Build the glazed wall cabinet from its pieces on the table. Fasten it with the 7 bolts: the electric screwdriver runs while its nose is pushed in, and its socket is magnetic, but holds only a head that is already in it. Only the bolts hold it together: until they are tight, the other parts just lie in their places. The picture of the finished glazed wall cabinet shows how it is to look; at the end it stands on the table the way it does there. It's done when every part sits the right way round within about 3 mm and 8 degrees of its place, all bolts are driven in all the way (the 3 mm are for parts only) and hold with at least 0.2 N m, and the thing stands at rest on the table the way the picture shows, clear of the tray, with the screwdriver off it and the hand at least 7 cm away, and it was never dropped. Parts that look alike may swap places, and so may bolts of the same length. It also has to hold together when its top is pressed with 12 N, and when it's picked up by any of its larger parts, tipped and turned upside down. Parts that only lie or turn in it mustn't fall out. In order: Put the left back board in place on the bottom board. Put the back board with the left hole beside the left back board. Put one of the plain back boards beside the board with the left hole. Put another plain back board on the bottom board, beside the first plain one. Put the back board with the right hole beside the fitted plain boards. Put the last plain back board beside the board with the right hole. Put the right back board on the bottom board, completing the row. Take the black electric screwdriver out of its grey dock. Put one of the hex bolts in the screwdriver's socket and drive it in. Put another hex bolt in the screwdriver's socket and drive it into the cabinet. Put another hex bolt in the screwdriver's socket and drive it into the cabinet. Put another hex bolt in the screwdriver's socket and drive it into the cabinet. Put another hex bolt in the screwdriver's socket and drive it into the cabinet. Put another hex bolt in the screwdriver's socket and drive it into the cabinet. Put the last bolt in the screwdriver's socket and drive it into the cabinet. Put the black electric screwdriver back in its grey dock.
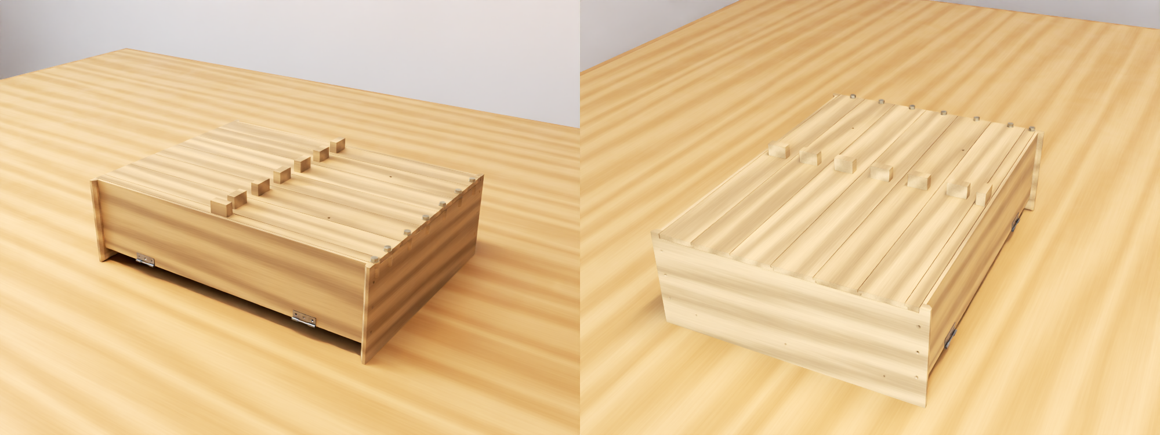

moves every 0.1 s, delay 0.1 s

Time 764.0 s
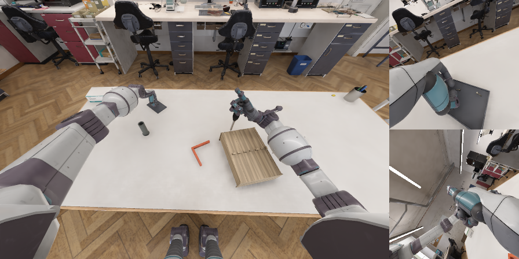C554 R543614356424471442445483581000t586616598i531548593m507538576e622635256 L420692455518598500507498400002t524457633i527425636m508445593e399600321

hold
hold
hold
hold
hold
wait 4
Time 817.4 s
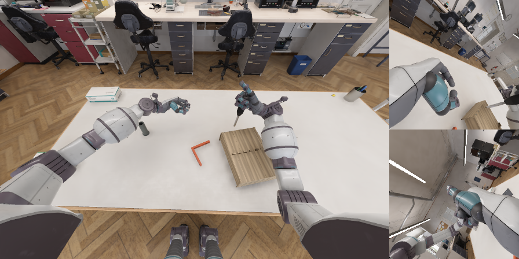C554 R550609356431471434436482574000t586616598i531547592m507537575e596648261 L487650396589538476483478404002t524458633i527425636m509446593e368611290

R504513500 L456517527499490517500
R501507499 L457517529500490517500
R500503499501500499500 L457518528500490518500
R499501500 L456518527499490518500
L456518527499490518500e498484511
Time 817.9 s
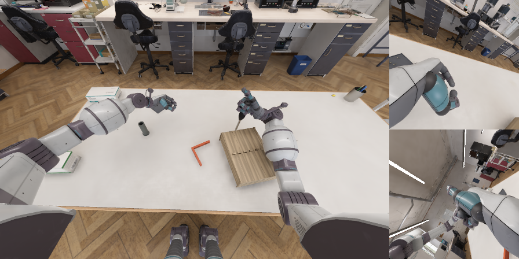C554 R552615356430471434436483575000t586616598i531547592m507537575e596649261 L465660411578562490506476403002t524458633i527425636m509446593e364601294

L456520527499490518500
L457520529500490518500
L457520529499490518500
L457518529499490518500
L458517528499490518500e513495516
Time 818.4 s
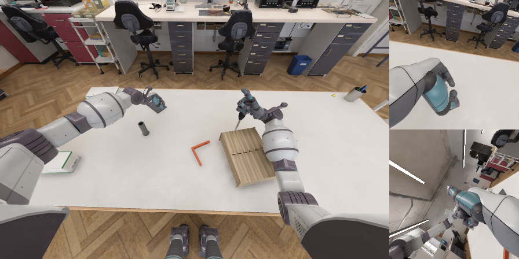C554 R552615356430471434436482575000t586616598i531547592m507537575e596649261 L442671426558582500529479407002t524458633i527425636m509446593e367597300

L458518527500489518500
L458517528500489518500
L458520527499490518500
L460519528499491517500
L466520524500492515500e527501521
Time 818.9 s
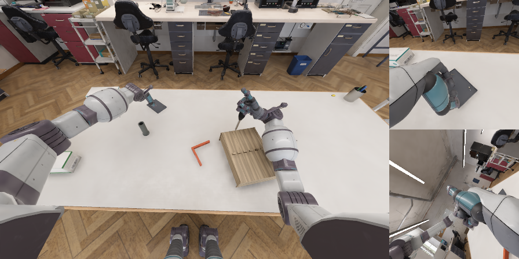C554 R552615357430471434436482575000t586616598i531547592m507537575e596649261 L419680440532595507549490414002t524458633i527425636m509446593e376597309

L473521519500493513500
L482520512500495509500
L490519506500497506500
L497515501
L500509500
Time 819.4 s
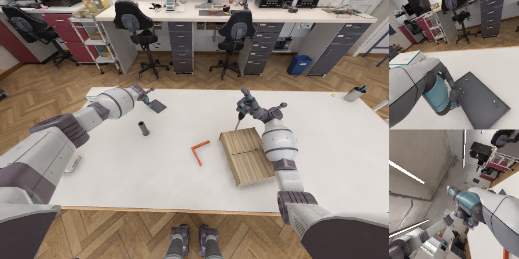C554 R552615357430471434436483575000t586616598i531547592m507537575e596649261 L407690448516598508558498418002t524458633i527425636m509446593e386599315

hold
hold
hold
hold
hold
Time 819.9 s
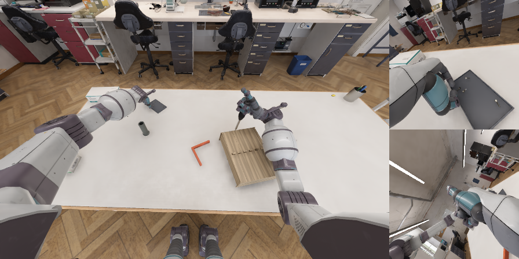C554 R552615357430471434436482575000t586616598i531547592m507537575e596649261 L407692448515598509558498419002t524458633i527425636m509446593e387599315

hold
Re505499499
Re517494498
Re529488498
R501498500e535483498
Re535481499
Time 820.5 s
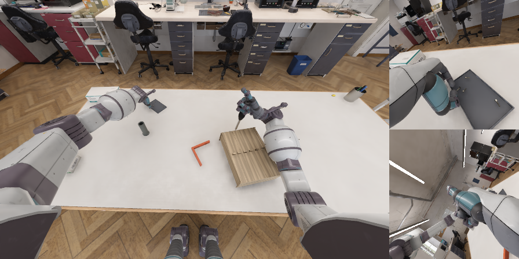C554 R552614357431471434436482575000t586616598i531547592m507537575e605644260 L407691448515598509558498419002t524458633i527425636m509446593e386599315

Re534480500
Re532479501
Re531477502 L500500500
Re529477503
Re525479503
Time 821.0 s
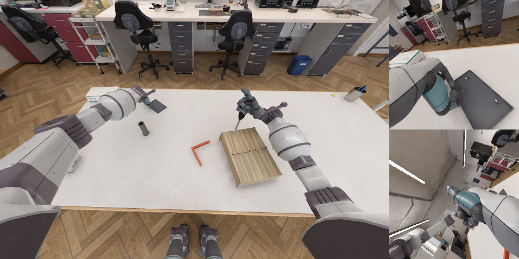C554 R552615357431471434436482575000t586616598i531547592m507537575e620634261 L407692448515598509558498418002t524458633i527425636m509446593e387599315

hold
hold
hold
hold
hold
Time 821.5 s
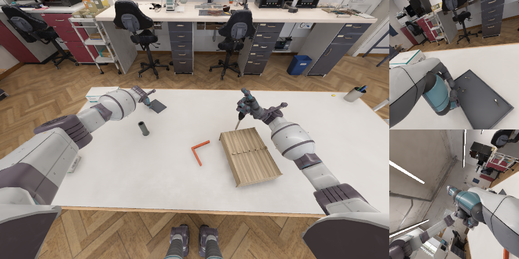C554 R552615357430471434436482575000t586616598i531547592m507537575e623631262 L407692448515598509558498418002t524458633i527425636m509446593e387599315

hold
hold
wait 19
R500500499
R500502499
R500504500e495504499
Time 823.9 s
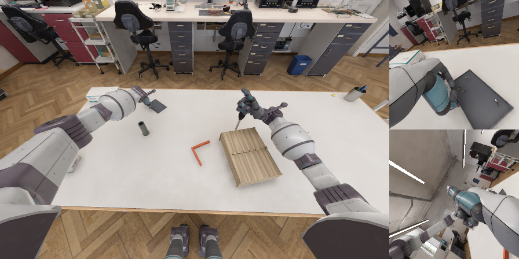C554 R552615357430471434436482575000t586616598i531547592m507537575e623631261 L407692448515598509558498418002t524458633i527425636m509446593e386599315

R500504500
R500503500e491508499
R500501500i500500494
hold
hold
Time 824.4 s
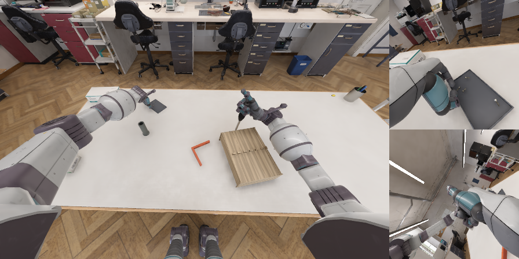C554 R552616357430472434436482575000t586616598i531547591m507537575e620634261 L408692448515598509558498419002t524458633i527425636m509446593e387599315

R500501501
hold
hold
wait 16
R501499500
R501498500e493505499
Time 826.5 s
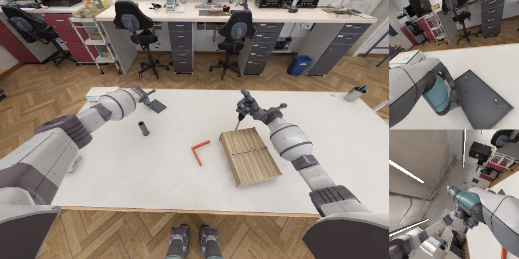C554 R552616357430472434436483575000t586616598i531547591m507537575e620634261 L407691448515598509558498418002t524458633i527425636m509446593e386599315

hold
R499499500e488509499
R499500500
R498502500e489508500
hold
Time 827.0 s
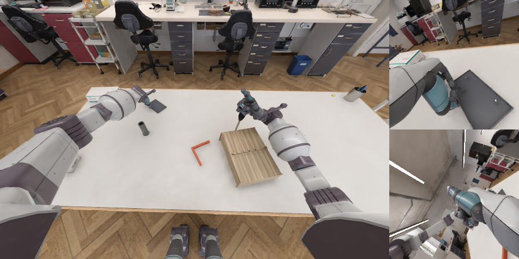C554 R552616357430471434436483575000t586616598i531547591m507537575e616637261 L408692448515598509558498418002t524458633i527425636m509446593e387599315

hold
hold
hold
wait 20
R501499500
R501498500
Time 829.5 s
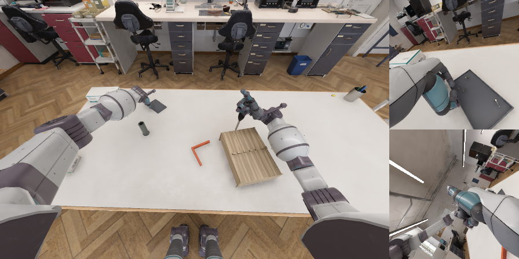C554 R552616357430472434436483575000t586616598i531547591m507537575e615638261 L407692448515598509558498419002t524458633i527425636m509446593e387599315

R500497500
R499498500
R499500500
R499502500
R499502500
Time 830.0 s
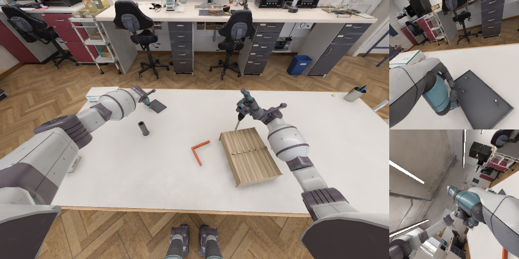C554 R552616357430471434436482575000t586616598i531547591m507537575e615638261 L407691448515598509558498419002t524458633i527425636m509446593e387599315

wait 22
R501500500
R501499500
hold
R500498499
hold
R501500499
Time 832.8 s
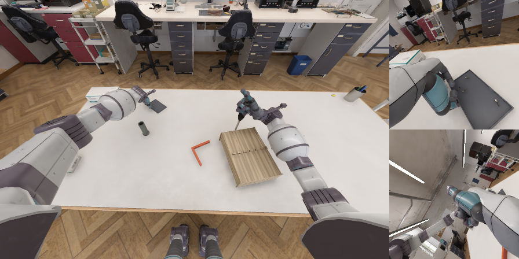C554 R552616356430471434436483575000t586616598i531547591m507537575e615638260 L407692448515598509558498419002t524458633i527425636m509446593e386599315

R501502499
hold
hold
hold
hold
hold
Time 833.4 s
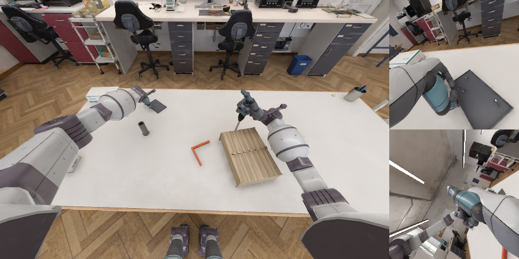C554 R552617356430471434436482575000t586616598i531547591m507537575e615638260 L407692448515598509558498418002t524458633i527425636m509446593e386599315

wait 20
R499500500
R499501500
R499502500
R500502499
R500502499
hold
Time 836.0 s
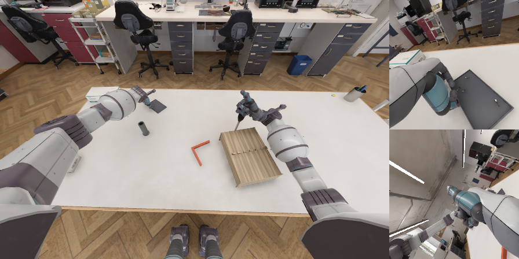C554 R552618356430471434436482575000t586616598i531547591m507537575e615639260 L407692448515598509558498418002t524458633i527425636m509446593e387599315

R499500500
hold
hold
hold
R500500500
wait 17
R500499500
R500498500
hold
R500499501
R500500501
R500501500
